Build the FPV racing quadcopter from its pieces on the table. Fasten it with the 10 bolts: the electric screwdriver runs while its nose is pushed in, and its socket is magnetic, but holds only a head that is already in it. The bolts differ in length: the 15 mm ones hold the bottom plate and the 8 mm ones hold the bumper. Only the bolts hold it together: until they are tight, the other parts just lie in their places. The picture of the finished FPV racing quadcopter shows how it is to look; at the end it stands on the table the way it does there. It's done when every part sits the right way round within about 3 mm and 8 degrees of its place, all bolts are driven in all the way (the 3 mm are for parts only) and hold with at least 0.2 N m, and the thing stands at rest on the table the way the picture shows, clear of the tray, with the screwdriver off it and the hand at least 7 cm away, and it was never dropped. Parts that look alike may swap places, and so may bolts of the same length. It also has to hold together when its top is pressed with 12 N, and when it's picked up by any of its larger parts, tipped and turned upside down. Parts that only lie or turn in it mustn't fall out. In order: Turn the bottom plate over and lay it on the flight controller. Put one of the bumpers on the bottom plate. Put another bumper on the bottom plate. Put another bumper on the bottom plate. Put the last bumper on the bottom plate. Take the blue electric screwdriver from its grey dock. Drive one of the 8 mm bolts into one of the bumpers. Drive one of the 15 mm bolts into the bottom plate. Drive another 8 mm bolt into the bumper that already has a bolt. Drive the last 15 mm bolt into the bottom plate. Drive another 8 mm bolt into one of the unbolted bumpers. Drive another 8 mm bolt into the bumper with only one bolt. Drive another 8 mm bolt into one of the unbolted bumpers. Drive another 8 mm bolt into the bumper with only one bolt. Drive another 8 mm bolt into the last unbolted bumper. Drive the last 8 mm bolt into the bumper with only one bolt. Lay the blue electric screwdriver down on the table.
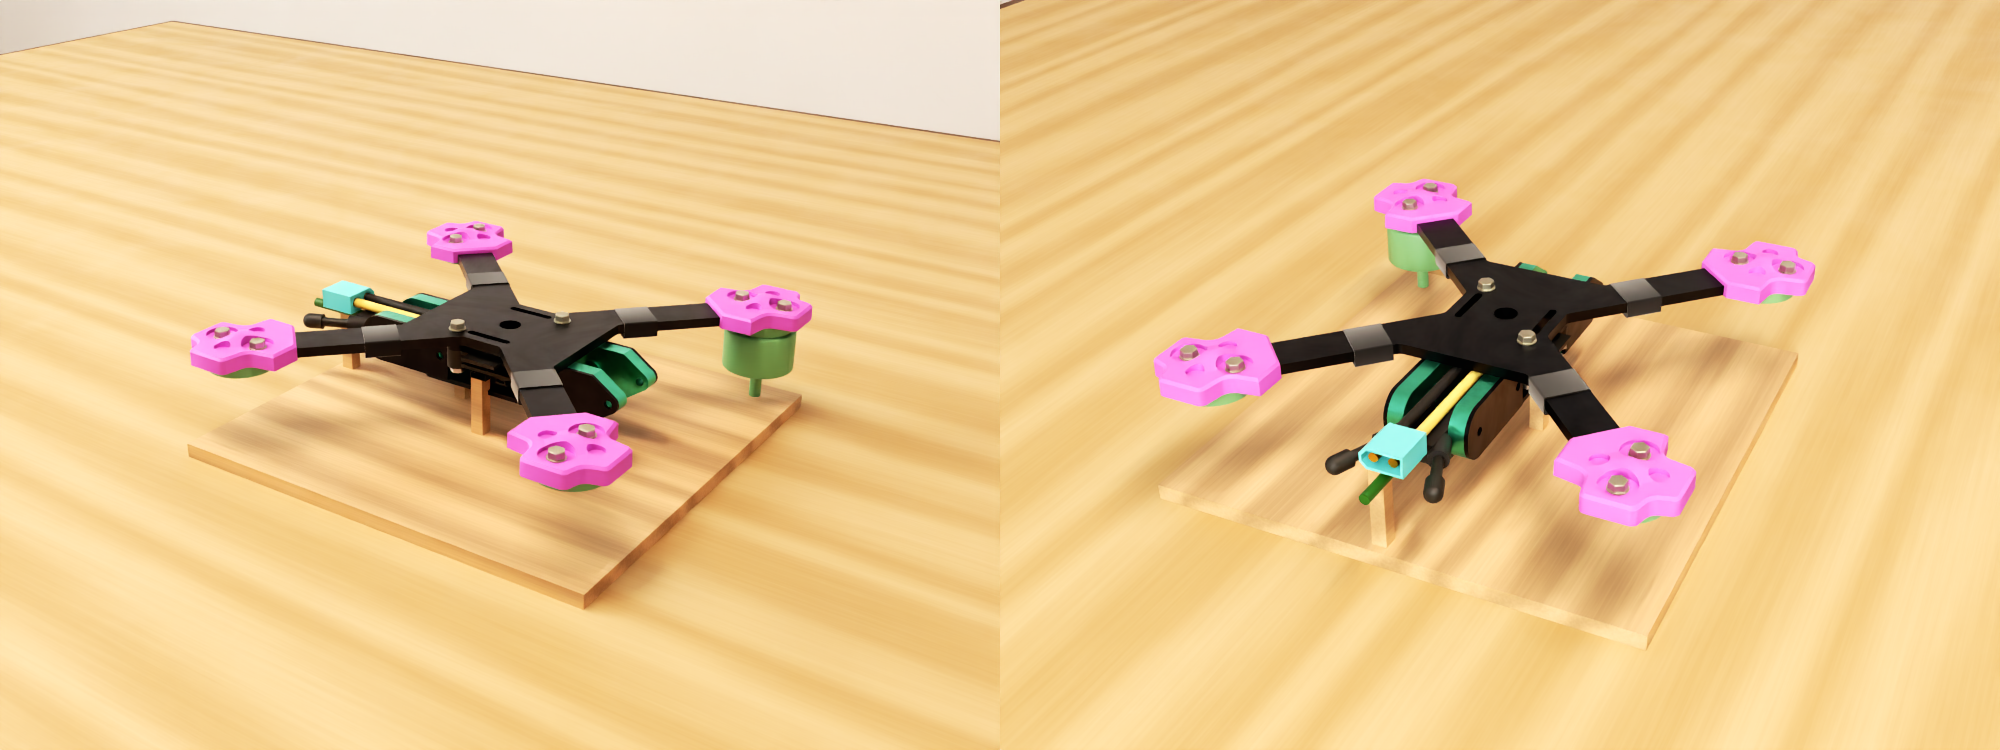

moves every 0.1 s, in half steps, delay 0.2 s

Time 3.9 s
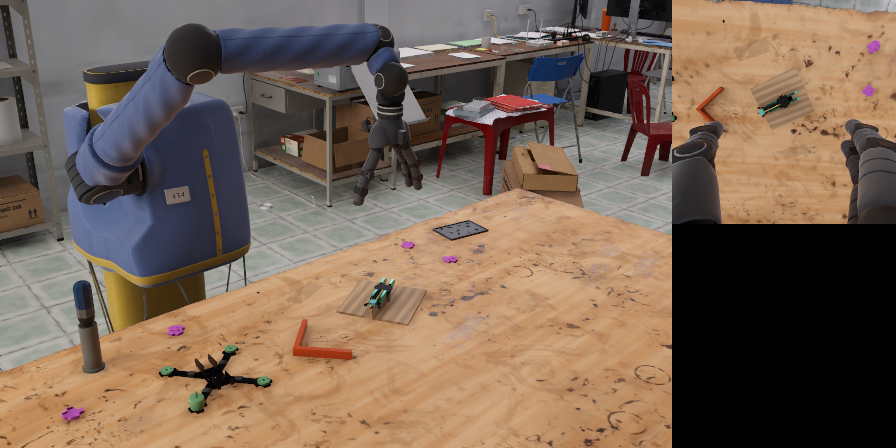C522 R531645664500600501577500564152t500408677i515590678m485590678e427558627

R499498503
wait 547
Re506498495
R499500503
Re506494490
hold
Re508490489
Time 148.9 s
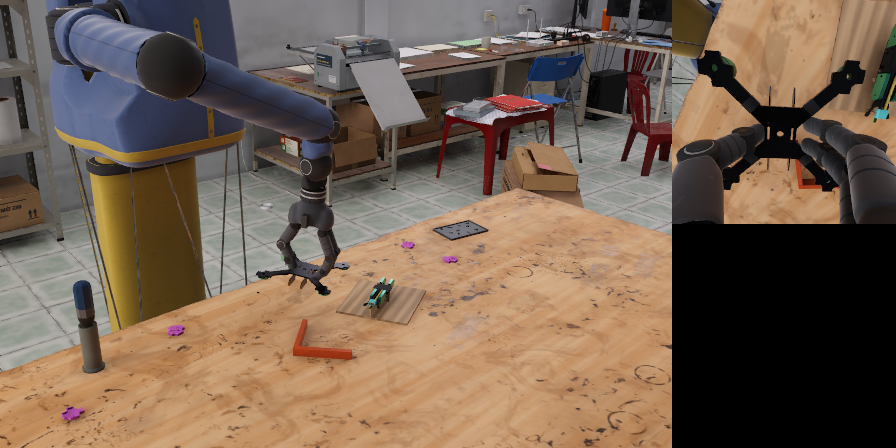C522 R487692653491600499594508467046t500465676i515534678m485534678e429557587

R598496528497502493500
R599496530497502493500e557508550
R598500528497502493500
R599504526498502492500e552512553
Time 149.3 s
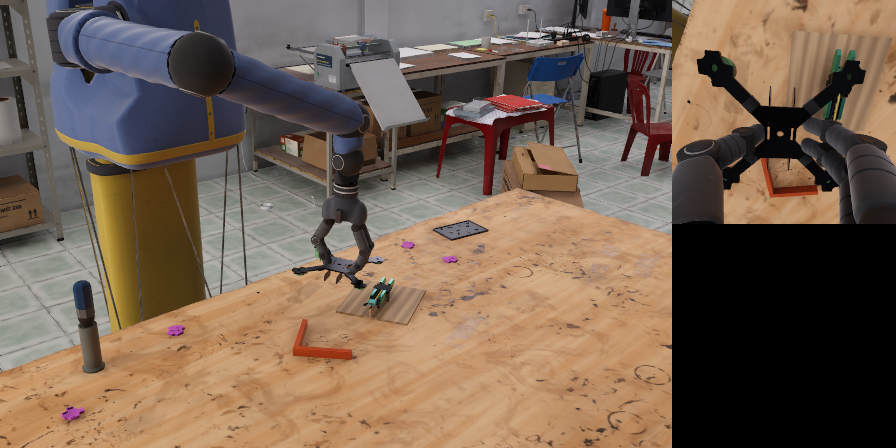C522 R508691658495600498594504466046t500465676i515534678m485534678e441558597

R589514524
R563528516499500494500
R529546510497500495500
R508542503
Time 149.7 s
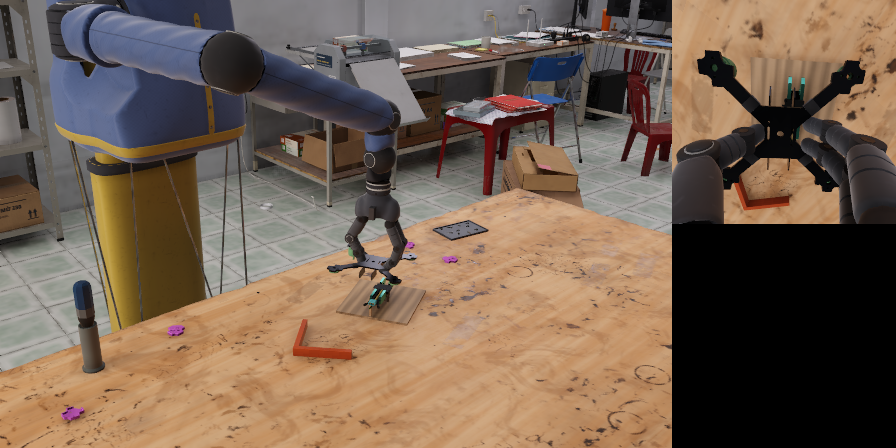C522 R528693663498600497593501465046t500465676i515534678m485534678e451561608

R498532501e502522504
R496516502
R498502501
hold
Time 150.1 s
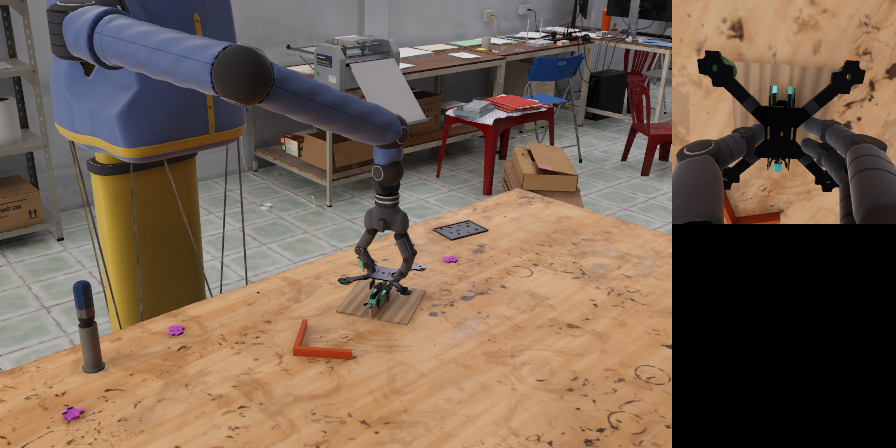C522 R531702663500600496593499464046t500465676i515534678m485534678e453566609

hold
R499498503
hold
hold
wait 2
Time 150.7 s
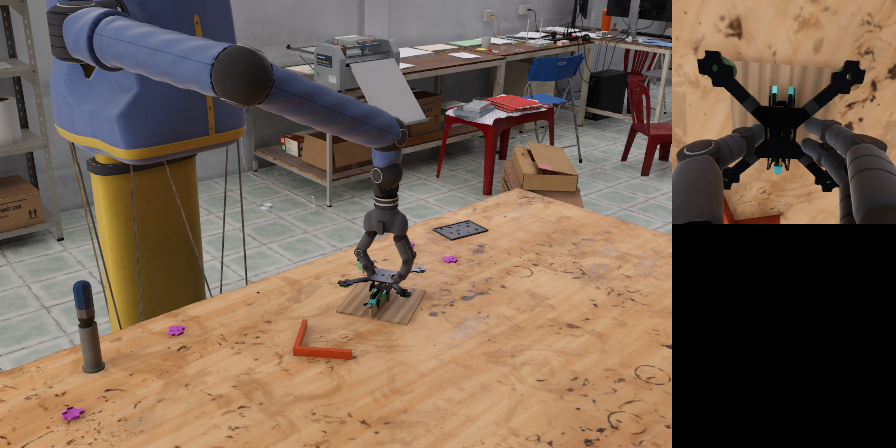C522 R531702663500600496593498464046t500465676i515534678m485534678e452566609

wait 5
R503498501502500504500
R509500500508502512500
R511504499511502519500
R511504499509502518500
R507502501506500513500
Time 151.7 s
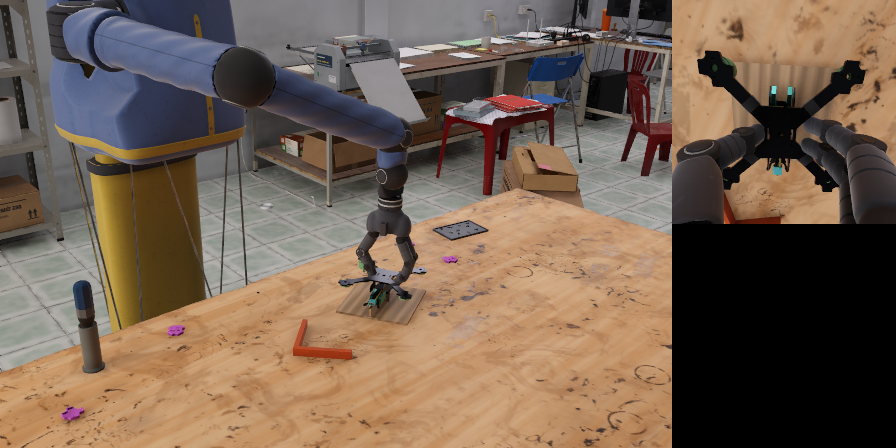C522 R532702663493600501593507464046t500465676i515534678m485534678e454568612

R504502503
R497502504499500503500
R495500503
R495498503
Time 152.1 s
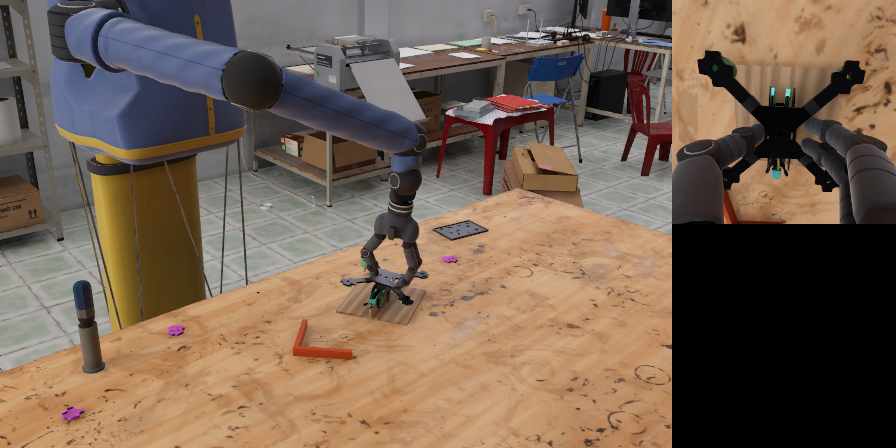C522 R532703663487599503592513464046t500465676i515534678m485534678e457570615

R495496503
R495496504499500498500
R495498504498500492500
R492498506497500488500
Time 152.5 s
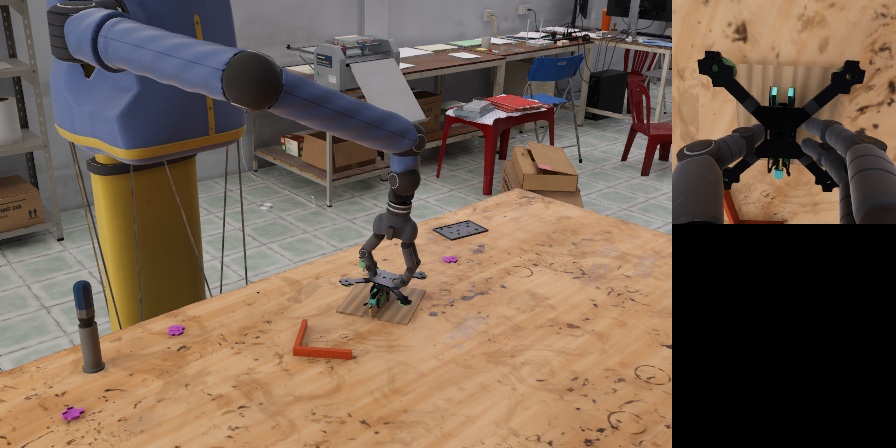C522 R532703663487599503592513464046t500465676i515534678m485534678e456569614

R490498503496500487500
R491498504496500487500
R494498505497500488500
R495496504497500490500i500492498e493496490
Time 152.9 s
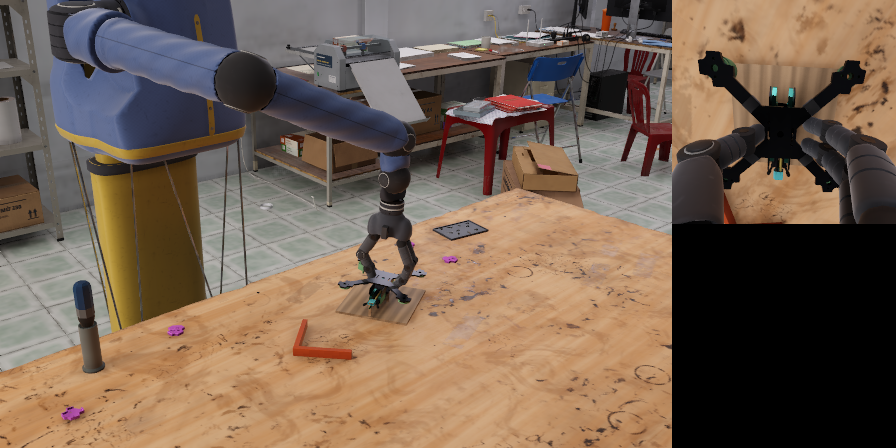C522 R531704664497600500593503464046t500465676i515534678m485534678e453569610

hold
R499496503
hold
hold
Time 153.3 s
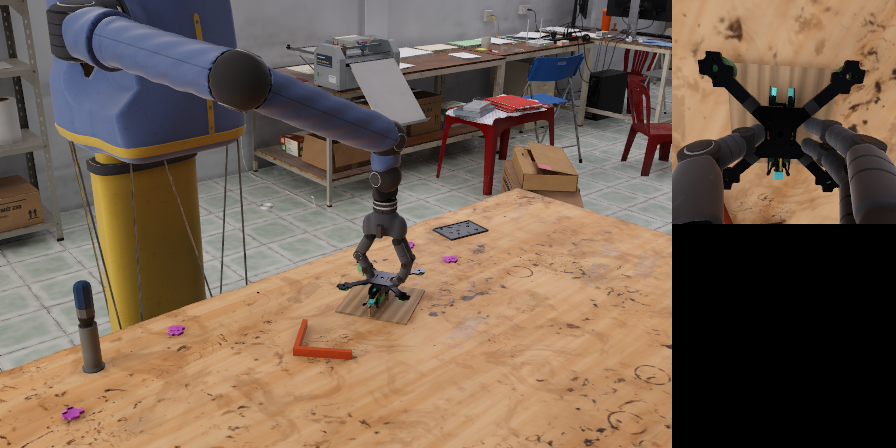C522 R530704664501600499593499464046t500465676i515534678m485534678e451568608

hold
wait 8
R500498504496500502500
R501498506491500504500
R502498508487500506500
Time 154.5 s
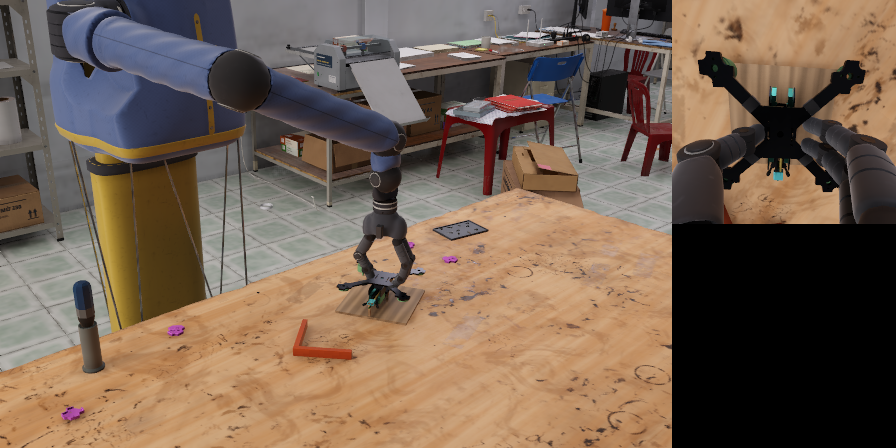C522 R530704664501600498593499464046t500465676i515533678m485534678e452568609

R502498508486500507500
R501498506489500505500
R501498502
R499498498
